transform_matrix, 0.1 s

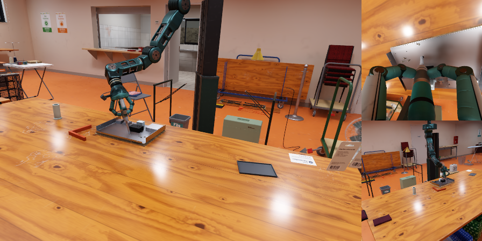R 374 353 114, -24 12 -96, 25 -95 -18, 24, tips 0 -21 135, 18 10 134, -17 10 134. Base. Camera 231 1474 494, -12 -93 -34, -99 11 5
matrix: 0.940 0.248 -0.236 0.374 0.281 -0.952 0.120 0.353 -0.195 -0.179 -0.964 0.114; gripper: 0.024; thumb: 0.000 -0.021 0.135; index: 0.018 0.010 0.134; middle: -0.017 0.010 0.134
base: 0.000 0.000 0.000

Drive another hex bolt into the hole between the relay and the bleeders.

matrix: 0.964 0.118 -0.238 0.373 0.151 -0.980 0.127 0.353 -0.218 -0.158 -0.963 0.115; gripper: 0.009; thumb: 0.000 -0.010 0.128; index: 0.005 -0.001 0.123; middle: -0.002 0.000 0.121
